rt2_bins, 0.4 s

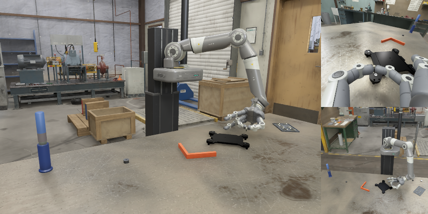R 592 83 60, 39 -86 -33, -90 -44 7, 2, tips 0 -14 158, 30 106 171, 0 11 160, -30 105 170. Base. Camera 1342 -880 426, -84 50 -22, 51 86 0

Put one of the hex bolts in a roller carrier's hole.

0 128 121 126 122 126 133 255 128 128 128 128 128 128 128 128 128 128 128 128 128 128 128
